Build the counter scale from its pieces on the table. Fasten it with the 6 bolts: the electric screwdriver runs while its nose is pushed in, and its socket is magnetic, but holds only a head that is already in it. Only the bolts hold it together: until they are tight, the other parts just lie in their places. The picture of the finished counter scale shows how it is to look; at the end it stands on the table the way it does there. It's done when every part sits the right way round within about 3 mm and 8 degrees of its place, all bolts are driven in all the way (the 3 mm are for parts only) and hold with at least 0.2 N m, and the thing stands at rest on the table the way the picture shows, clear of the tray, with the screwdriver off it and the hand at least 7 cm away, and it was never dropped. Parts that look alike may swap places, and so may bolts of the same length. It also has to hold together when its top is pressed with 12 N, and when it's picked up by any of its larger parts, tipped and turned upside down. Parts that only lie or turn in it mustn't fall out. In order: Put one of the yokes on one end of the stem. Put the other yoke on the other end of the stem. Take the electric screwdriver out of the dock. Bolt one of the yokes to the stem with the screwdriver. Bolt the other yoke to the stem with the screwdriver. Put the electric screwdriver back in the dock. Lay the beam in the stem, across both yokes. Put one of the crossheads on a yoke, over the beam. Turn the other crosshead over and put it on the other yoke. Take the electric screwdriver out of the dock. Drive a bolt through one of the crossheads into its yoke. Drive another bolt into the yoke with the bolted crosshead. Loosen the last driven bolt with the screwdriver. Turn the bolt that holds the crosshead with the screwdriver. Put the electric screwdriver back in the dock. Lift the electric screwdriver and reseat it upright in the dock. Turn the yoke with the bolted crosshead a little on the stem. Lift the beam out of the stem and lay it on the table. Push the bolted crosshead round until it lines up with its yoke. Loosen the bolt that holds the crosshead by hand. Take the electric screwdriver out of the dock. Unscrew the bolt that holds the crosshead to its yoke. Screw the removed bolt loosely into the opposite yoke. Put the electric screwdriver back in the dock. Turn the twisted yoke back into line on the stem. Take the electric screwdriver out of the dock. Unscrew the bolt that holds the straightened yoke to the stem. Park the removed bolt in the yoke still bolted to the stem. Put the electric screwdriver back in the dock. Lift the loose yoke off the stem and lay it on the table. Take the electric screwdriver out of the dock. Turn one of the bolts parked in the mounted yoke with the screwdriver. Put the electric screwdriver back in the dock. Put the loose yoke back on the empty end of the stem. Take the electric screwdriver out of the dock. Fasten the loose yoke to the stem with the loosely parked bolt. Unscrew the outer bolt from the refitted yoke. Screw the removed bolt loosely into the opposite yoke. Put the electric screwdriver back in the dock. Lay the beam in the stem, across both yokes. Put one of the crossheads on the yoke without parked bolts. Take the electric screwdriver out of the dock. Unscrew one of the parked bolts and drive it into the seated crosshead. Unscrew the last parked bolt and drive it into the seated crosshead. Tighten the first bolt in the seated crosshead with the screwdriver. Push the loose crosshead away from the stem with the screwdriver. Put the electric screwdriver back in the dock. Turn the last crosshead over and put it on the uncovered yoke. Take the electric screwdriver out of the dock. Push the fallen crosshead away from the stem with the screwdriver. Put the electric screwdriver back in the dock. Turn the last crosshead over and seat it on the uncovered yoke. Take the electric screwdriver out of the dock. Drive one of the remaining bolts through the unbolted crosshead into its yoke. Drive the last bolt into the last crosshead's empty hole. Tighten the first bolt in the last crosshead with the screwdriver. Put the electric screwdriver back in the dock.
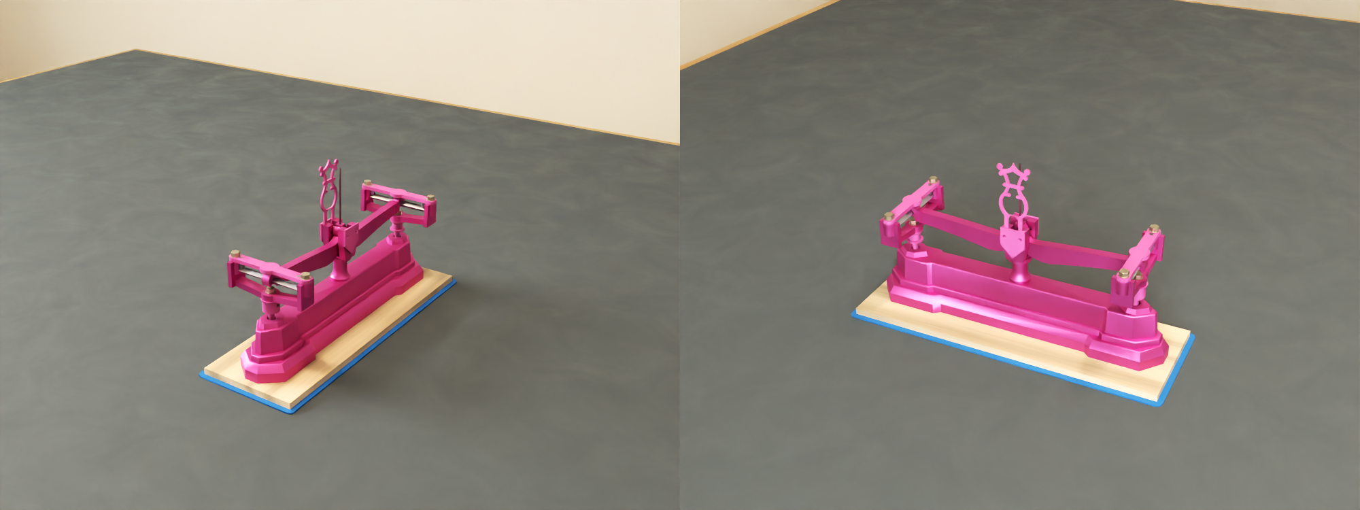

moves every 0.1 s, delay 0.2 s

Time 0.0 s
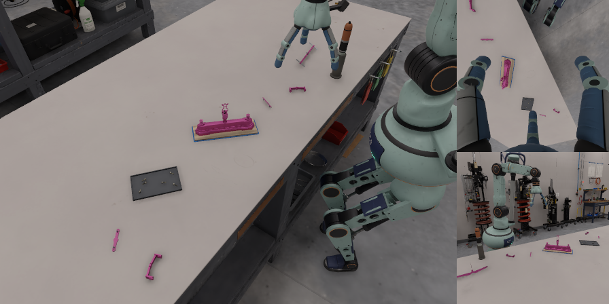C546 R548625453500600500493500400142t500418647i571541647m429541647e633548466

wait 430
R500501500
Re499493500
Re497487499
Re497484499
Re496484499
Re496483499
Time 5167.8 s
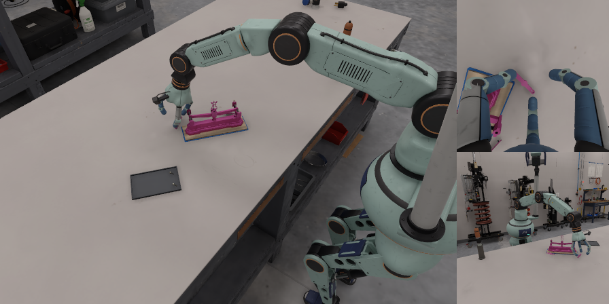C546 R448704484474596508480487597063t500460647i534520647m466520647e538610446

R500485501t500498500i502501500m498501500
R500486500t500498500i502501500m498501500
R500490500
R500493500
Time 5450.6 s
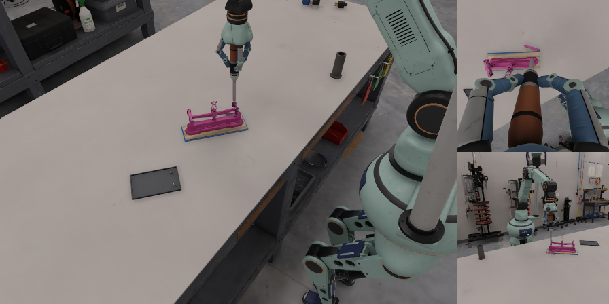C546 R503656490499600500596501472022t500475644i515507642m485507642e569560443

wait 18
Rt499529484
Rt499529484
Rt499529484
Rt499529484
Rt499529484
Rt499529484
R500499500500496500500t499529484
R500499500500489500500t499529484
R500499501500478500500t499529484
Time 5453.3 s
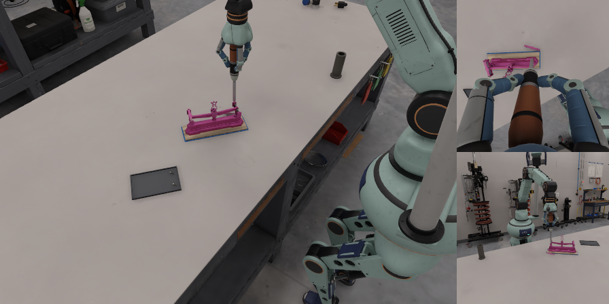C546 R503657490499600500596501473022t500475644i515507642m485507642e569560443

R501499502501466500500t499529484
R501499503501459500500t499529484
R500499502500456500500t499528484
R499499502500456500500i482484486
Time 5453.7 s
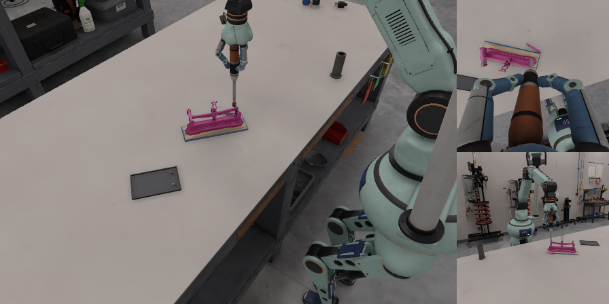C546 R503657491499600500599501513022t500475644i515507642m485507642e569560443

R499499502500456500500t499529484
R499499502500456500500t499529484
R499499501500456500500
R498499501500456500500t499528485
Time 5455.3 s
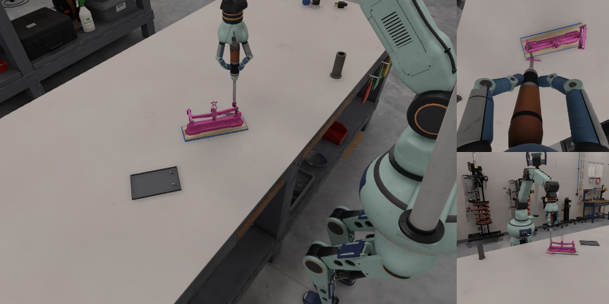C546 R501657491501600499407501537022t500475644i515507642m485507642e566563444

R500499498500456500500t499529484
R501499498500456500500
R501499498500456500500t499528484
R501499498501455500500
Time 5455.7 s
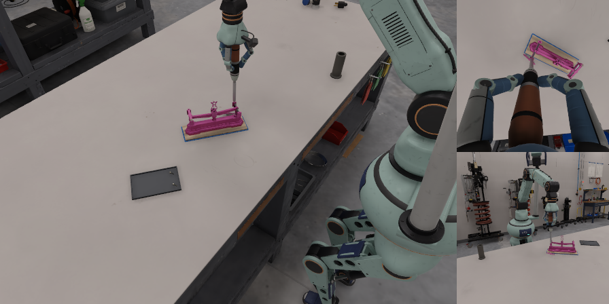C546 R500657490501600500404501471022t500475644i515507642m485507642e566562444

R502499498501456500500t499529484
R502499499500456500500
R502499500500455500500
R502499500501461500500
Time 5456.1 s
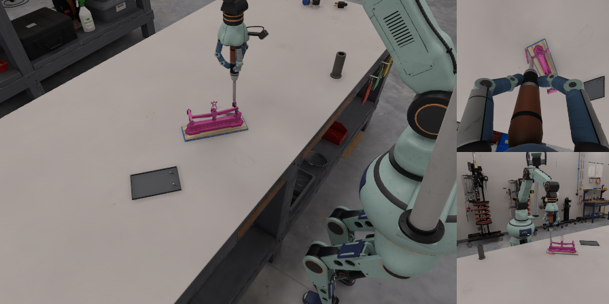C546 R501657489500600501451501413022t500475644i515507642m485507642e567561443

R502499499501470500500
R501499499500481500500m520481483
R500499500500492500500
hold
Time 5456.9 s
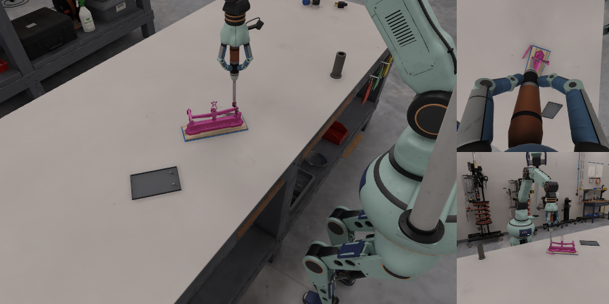C546 R502657489500600501506501400022t500475644i515507642m485507642e568560442

hold
hold
Rt499528484
hold
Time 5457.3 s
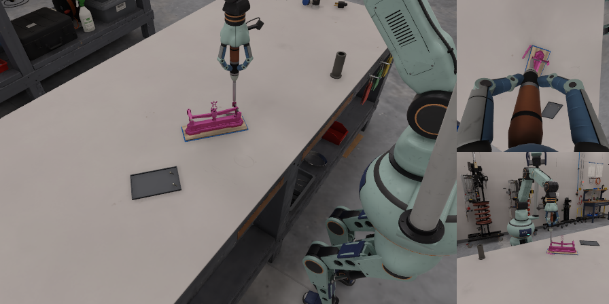C546 R502657489500600501506501400022t500475644i515507642m485507642e568560442

hold
Rt499529484
Ri481485486
hold
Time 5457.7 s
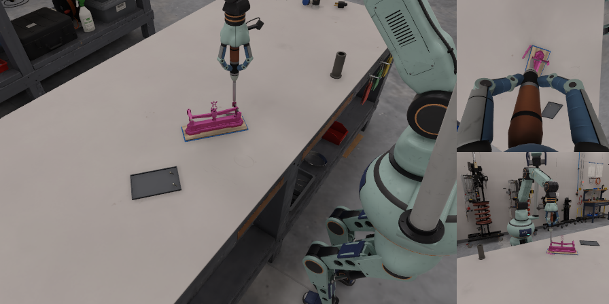C546 R502657489500600501506501400022t500475644i515507642m485507642e568560442

hold
R501499500500499500500
hold
hold
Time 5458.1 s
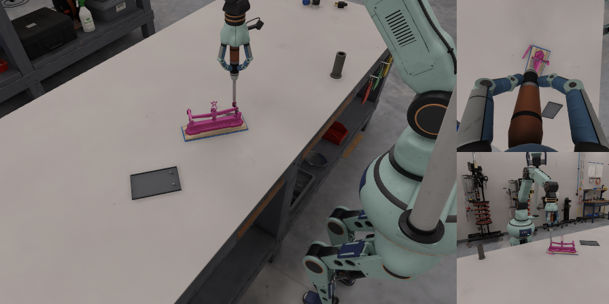C546 R502657489500600501506501400022t500475644i515507642m485507642e568560442

R500499500
hold
hold
hold
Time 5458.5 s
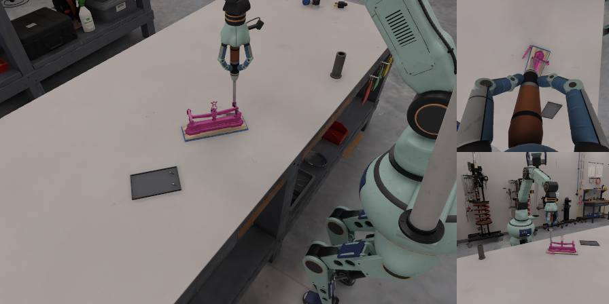C546 R502657489500600501506501400022t500475644i515508642m485507642e568560442

hold
hold
R500497500
R500496500500502500500
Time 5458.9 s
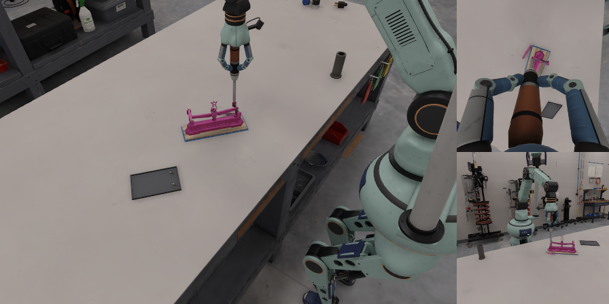C546 R502657489500600501506501400022t500475644i515508642m485507642e568560442

R500494500500507500500
R500494500500515500500
R499497500500529500500
R498499501500541500500
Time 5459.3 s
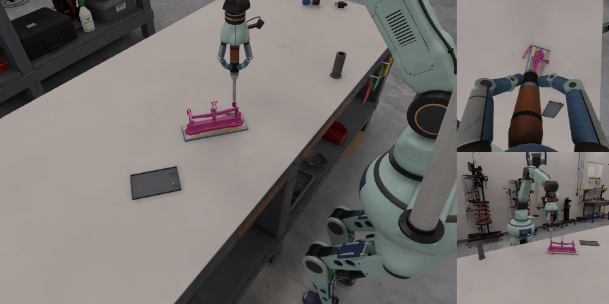C546 R502655489500600501498501400022t500475644i515508642m485507642e568560442

R498499501500546500500
R498499501500547500500
R499499501500548500500
R499500502500548500500
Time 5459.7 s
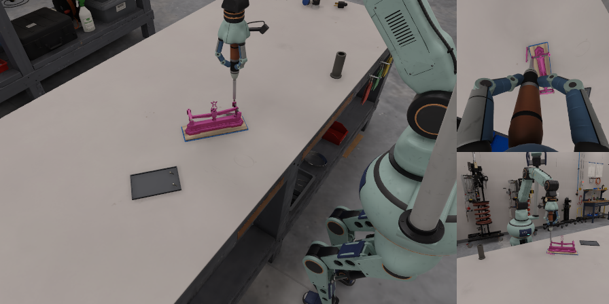C546 R501655490500600501448501415022t500475644i515508642m485507642e568561442

R500500502500548500500
R500499501499548500500i481484485
R500499502500548500500
R500499502500549500500t499528484
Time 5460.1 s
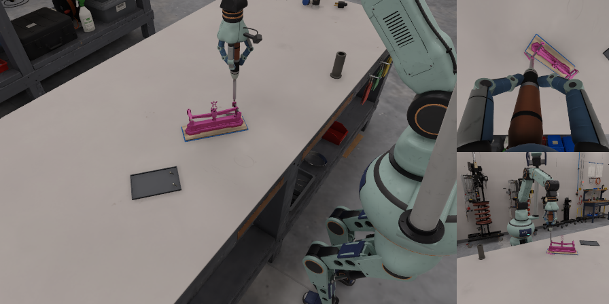C546 R501655490501600501404501472022t500475644i515508642m485507642e567562443

R501499502500548500500
R502499502500548500500
R502499501500548501500
R502499501500549501500
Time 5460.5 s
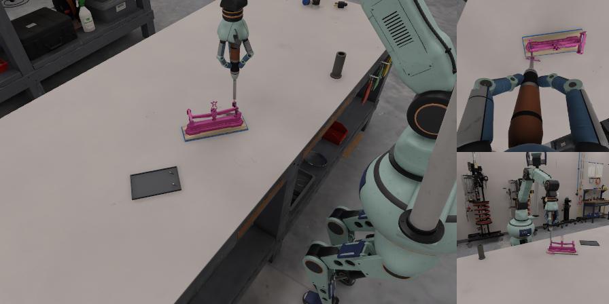C546 R501655491502600499414502551022t500475644i515507642m485507642e567562444

R502499501500548500500
R502499500500549500500
R502499500500548500500
R502498499500548500500
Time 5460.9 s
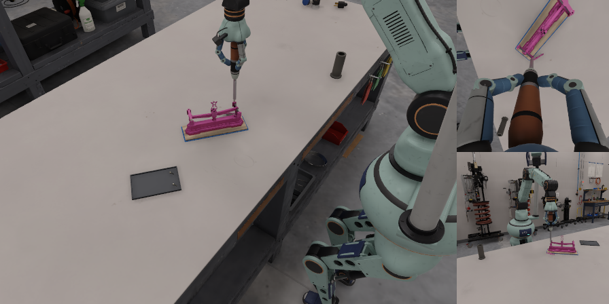C546 R502655492501600499463501593022t500475644i515507642m485507642e567562444

R502499499500548500500
R502499499500549501500
R502499499500549501500
R501499499500548500500
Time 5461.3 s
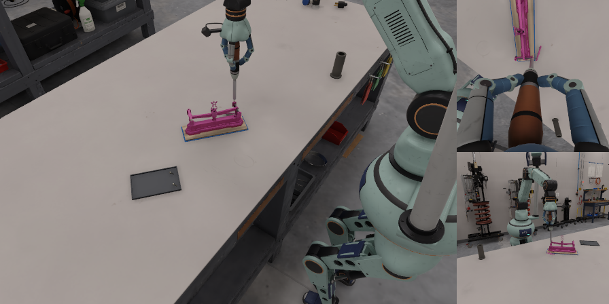C546 R503655491500600499544501590022t500475644i515507642m485507642e569561444

R501499498499548500500
R501499498500548500500
R501499498500548500500
R500499498500546500500
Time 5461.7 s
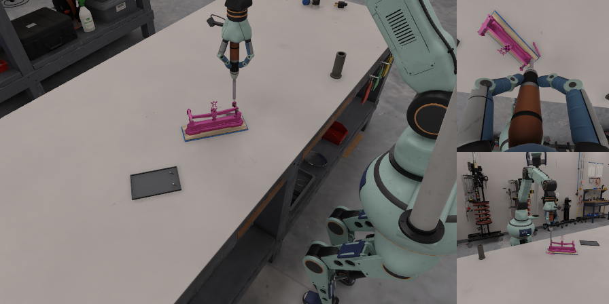C546 R503655491499600499593501536022t500475644i515507642m485507642e569560443

R500498498500536500500
R500498499500524500500
R500499499500512500500
hold
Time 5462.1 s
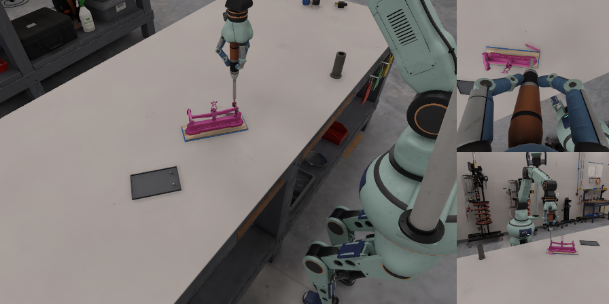C546 R503655490499600500597501476022t500475644i515507642m485507642e569559442

R500499500
hold
hold
hold
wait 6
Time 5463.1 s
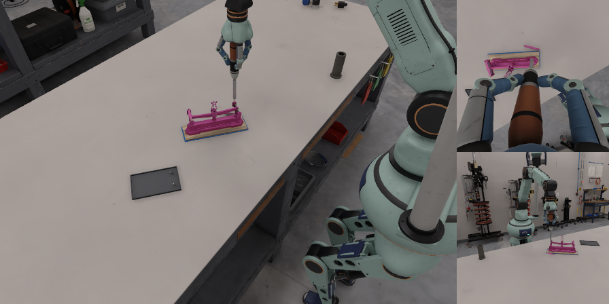C546 R503655490499600500595501470022t500475644i515507642m485507642e569559442

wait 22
R500500500
R500502499
R500503499
R500503499
R500502499500498500500
R500502500500490500500
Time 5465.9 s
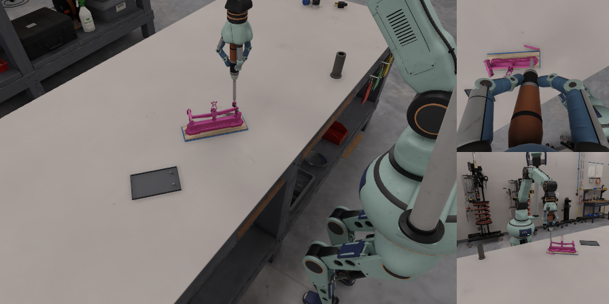C546 R503656490499600500595501470022t500475644i515507642m485507642e569560442

R500502501500477500500
R500502502500466500500
R500503502500460500500
R500503502500457500500
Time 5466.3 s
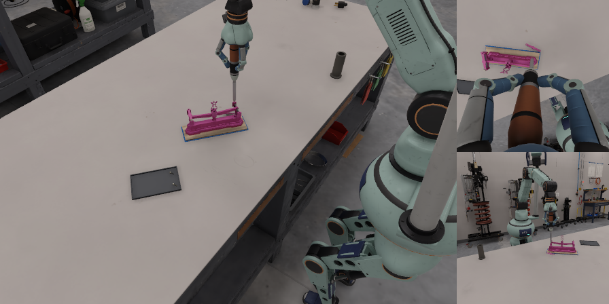C546 R503656490499600500600501502022t500475644i515507642m485507642e569560443

R499502502500455500500
R499501501500455500500
R498501501500455500500
R498500502500456500500
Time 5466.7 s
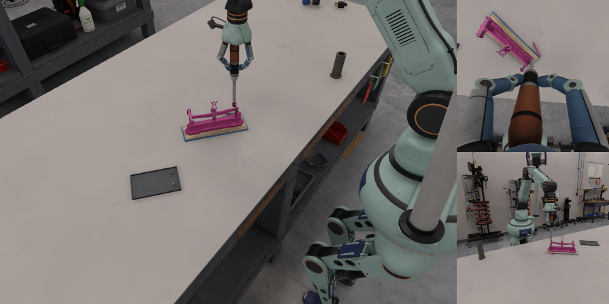C546 R503657491499600499577501564022t500475644i515507642m485507642e568560443

R499500502500456500500
R499500501500456500500
R498500500500455500500
R497500500500456500500
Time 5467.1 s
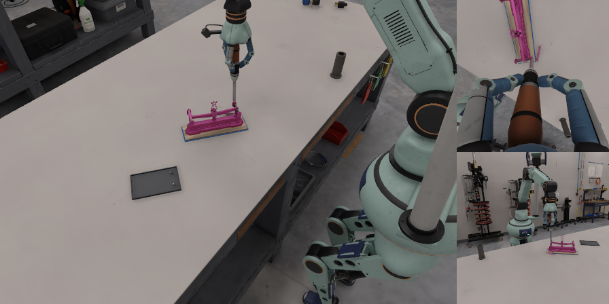C546 R502657491500600499520501598022t500475644i515507642m485507642e568561444

R497500500500456500500
R498500500500456500500
R498500499500455500500
R498500498500456500500
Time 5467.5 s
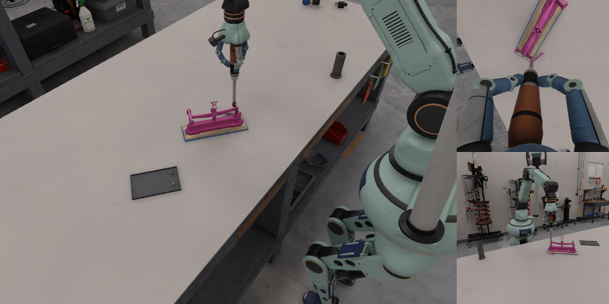C546 R501657491501600499454501589022t500475644i515507642m485507642e567562444

R498500498500456500500
R499500499500456500500
R499500499500456500500
R500500498500455500500
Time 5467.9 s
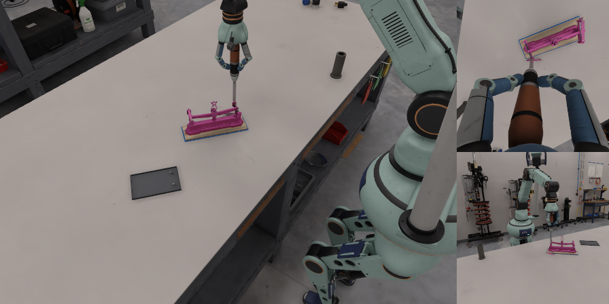C546 R501657491501600500409501540022t500475644i515507642m485507642e566562444

R500500498500455500500t499528485
R500500498500456500500
R500500498500456500500
R501500498500455500500
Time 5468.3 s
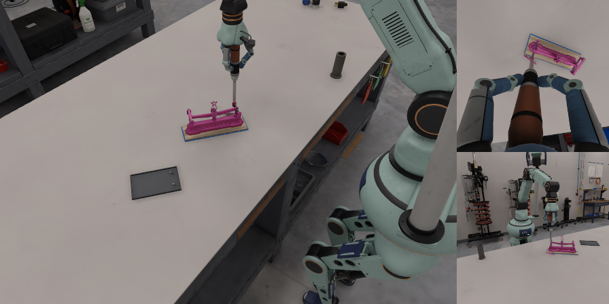C546 R500657490501600500403501474022t500475644i515507642m485507642e566562443

R501500498500455500500
R501500498500455500500
R501501498500456500500
R502501498500456500500
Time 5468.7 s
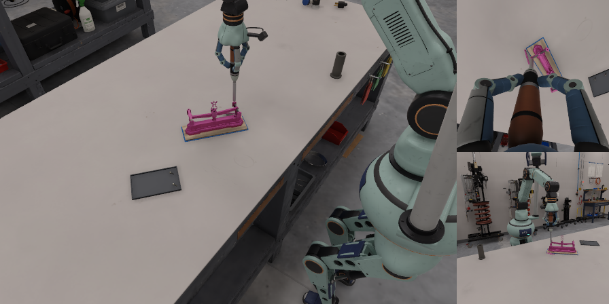C546 R501657489501600501442501418022t500475644i515507642m485507642e567561443

R502501499500456500500
R502501499500460500500
R502501500500469500500
R501501500500480500500
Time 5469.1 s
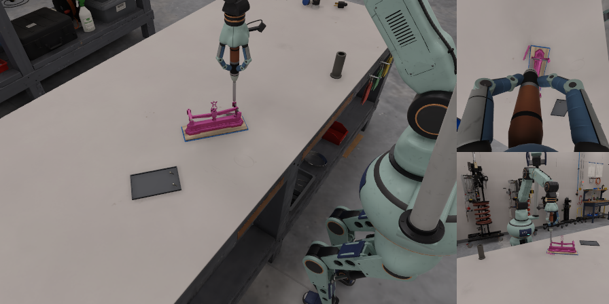C546 R502657489500600502503502400022t500475644i515507642m485507642e568560442

R500501500499491499500
hold
R500501500500500500500t499527485
hold
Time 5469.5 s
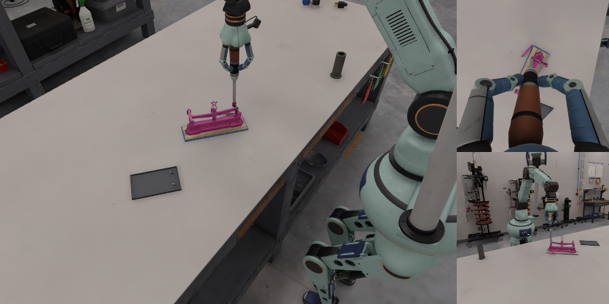C546 R502657489500600501522501402022t500475644i515507642m485507642e568560442

Rt499528484
hold
Rt499528485m520482483
hold
hold
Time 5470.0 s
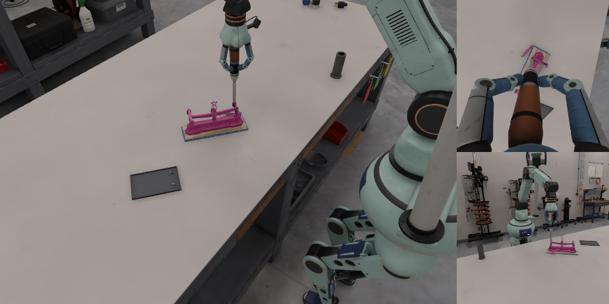C546 R502657489500600502522502402022t500475644i515507642m485507642e568560442

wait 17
R500499500
R500498500
R500495500
R500491499499501500500t499528484
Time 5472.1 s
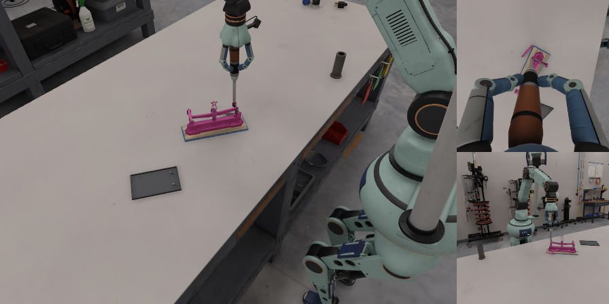C546 R502657489500600502522502402022t500475644i515507642m485507642e568560442

R500488500499505500500
R500489501500510500500
R499491501500516500500
R500494500500523500500
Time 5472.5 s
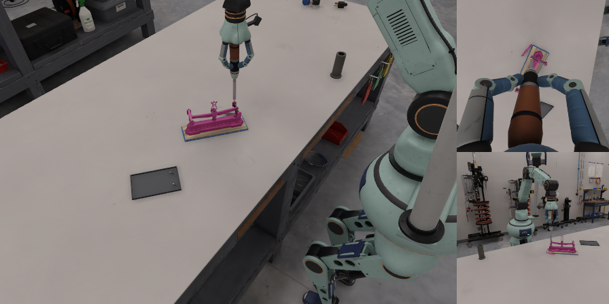C546 R502654488500600501519501402022t500475644i515507642m485507642e569559442

R500497500500528501500
R500499500500532501500
R500500500500533501500
R499500500500533500500
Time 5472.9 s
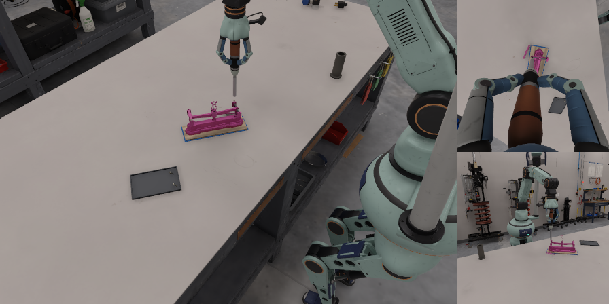C546 R502651489499600501480501402022t500475644i515507642m485507642e569559441

R499500500500534500500
R499500500500534501500
R500500501499533501500
R501500501499534501500
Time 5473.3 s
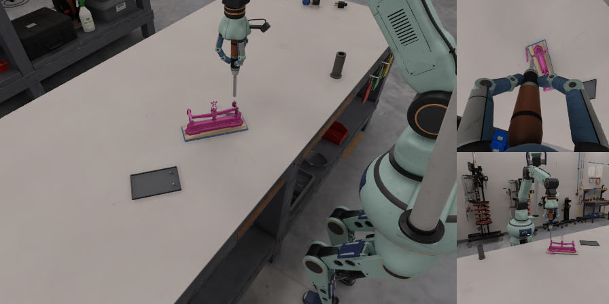C546 R501652489500600501433501425022t500475644i515507642m485507642e569559441

R500500501500534501500
R500500500500534501500
R500500500499533500500
R500500501499533500500
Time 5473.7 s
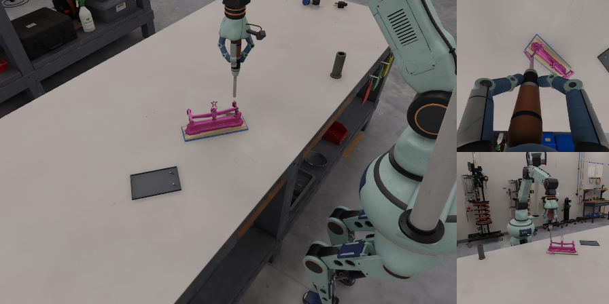C546 R501652489499600501407499462022t500475644i515507642m485507642e569559442

R500500501500533501500
R500499501500533501500
R501499501500534501500
R501500501499534500500
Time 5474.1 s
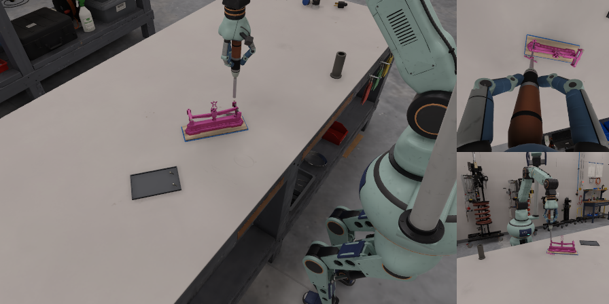C546 R501652490499600501402499519022t500475644i515507642m485507642e569559442

R501500501499534500500
R501500501500534501500
R501500500500533501500
R502500500499533501500
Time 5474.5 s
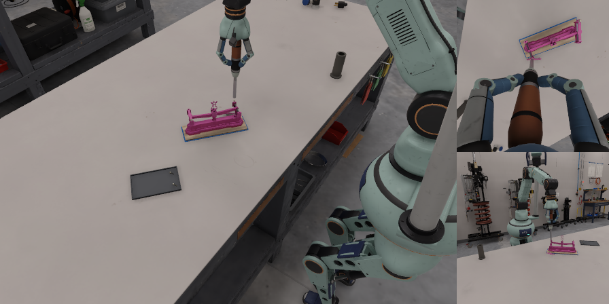C546 R502653490499600501420499560022t500475644i515507642m485507642e569560442

R502500500499534500500
R501500500499534500500
R500500500500533501500
R501500500500533501500
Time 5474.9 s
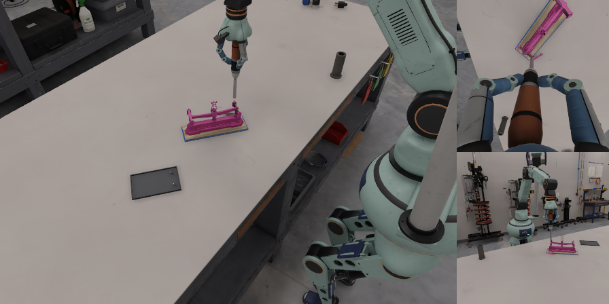C546 R502653490499600501467499594022t500475644i515507642m485507642e569559442

R501499500499533500500
R501500500499534500500
R501500500499534501500
R501500499499534501500
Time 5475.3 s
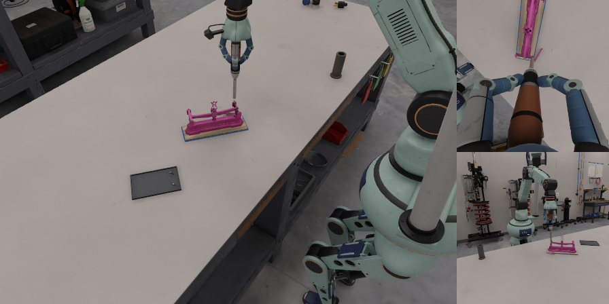C546 R503653490499600501517499598022t500475644i515507642m485507642e569559442

R501500499500534500500
R501500499500533500500
R501500499499534500500
R501500499499534500500
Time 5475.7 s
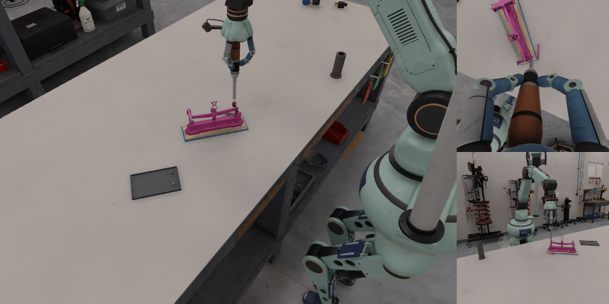C546 R503654490499600501564500577022t500475644i515507642m485507642e570559442

R501500500499533501500
R501500500500534501500
R501500499500534500500
R500499498499533500500
